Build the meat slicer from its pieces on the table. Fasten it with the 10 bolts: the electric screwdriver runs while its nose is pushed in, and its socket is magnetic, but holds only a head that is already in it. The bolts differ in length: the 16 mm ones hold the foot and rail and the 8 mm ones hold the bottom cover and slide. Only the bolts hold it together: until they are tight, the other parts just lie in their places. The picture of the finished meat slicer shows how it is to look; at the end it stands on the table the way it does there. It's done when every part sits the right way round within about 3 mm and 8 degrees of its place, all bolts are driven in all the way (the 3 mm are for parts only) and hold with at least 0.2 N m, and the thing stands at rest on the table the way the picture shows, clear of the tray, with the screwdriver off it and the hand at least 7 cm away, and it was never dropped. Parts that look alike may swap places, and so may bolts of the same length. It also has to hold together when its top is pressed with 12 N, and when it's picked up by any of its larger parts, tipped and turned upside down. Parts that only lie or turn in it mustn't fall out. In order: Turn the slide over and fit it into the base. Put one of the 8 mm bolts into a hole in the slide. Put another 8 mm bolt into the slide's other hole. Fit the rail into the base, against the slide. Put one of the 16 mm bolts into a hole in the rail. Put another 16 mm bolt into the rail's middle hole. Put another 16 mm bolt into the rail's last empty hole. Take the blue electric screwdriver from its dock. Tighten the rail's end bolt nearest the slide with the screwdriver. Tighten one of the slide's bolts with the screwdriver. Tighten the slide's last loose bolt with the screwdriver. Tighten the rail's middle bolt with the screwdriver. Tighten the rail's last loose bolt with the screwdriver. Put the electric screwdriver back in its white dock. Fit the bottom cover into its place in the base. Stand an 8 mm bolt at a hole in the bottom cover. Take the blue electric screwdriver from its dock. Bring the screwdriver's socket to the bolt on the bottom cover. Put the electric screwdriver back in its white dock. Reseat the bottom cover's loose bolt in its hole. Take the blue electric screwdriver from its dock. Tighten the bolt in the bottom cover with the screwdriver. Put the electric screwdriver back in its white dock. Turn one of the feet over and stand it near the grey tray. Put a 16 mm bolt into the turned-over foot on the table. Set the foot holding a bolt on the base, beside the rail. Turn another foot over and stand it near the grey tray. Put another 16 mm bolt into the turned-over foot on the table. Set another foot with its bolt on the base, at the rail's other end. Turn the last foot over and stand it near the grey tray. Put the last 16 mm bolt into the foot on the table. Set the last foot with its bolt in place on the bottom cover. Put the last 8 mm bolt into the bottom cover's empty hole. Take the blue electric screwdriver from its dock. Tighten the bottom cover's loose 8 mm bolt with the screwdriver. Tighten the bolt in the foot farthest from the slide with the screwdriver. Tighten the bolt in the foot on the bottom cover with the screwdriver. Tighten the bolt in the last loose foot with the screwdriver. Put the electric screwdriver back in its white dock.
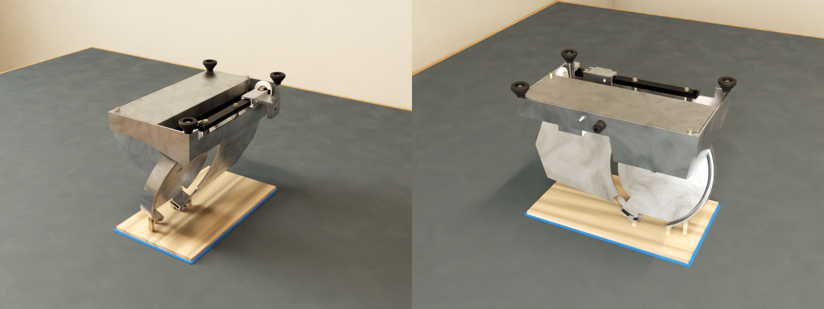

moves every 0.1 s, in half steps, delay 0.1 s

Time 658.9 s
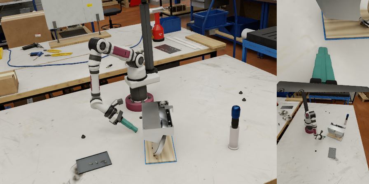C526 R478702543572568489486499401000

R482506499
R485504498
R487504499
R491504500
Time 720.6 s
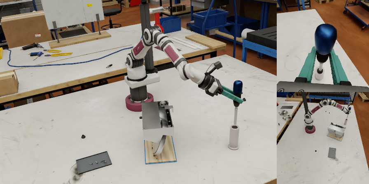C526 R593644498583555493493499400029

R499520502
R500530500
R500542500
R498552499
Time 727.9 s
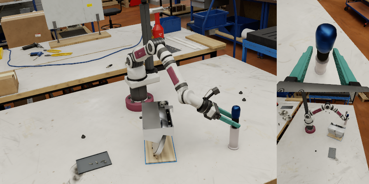C526 R591671499583555493493499400050

R461472504
R458468506502498501500
R453466511
R461470522504496500500
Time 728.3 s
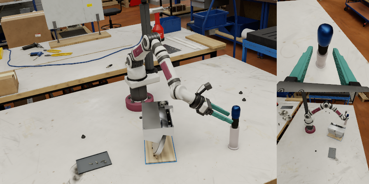C526 R581664500583555494493499400050

R472478539506494501500
R488492559510490503500
R505508578514486503500
R518520592514482503500
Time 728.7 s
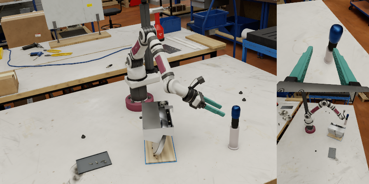C526 R577661510583556500498504400050

R525524599514480503500
R530526599514478503482
R535528597512476502500
R540528593512474500500
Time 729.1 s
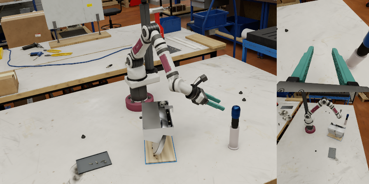C526 R584667533580557519513514402033

R546528590508472498500
R554528585505470496500
R562530578503470495500
R567528573501470494500
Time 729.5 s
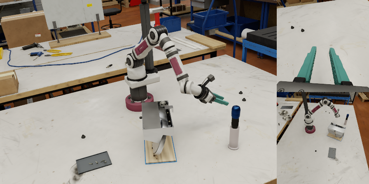C526 R593672549576555536531518407032

R570526568499470490500
R573526566496470486500
R576526565494472485500
R575526567494472485500
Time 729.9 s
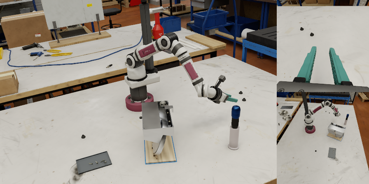C526 R610679565569550552554512417032

R570526568494472485500
R562526573494474485500
R552528579496476486500
R543530579498478487500
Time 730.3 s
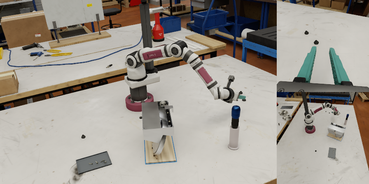C526 R624684581562546564571503430032

R535534574499480490500
R527538563501486494500
R519538545500492496500
R511534529499496497500
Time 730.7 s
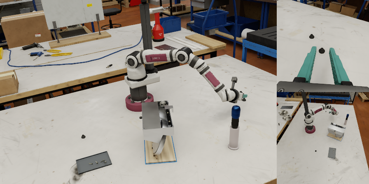C526 R629691593556543571578500438032

R506526517
R505516507
R504506502500500500500
hold
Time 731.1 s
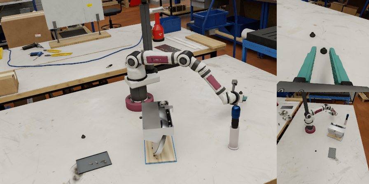C526 R631696596556542571579499439032

hold
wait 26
R502504501
R505508503
R508512507
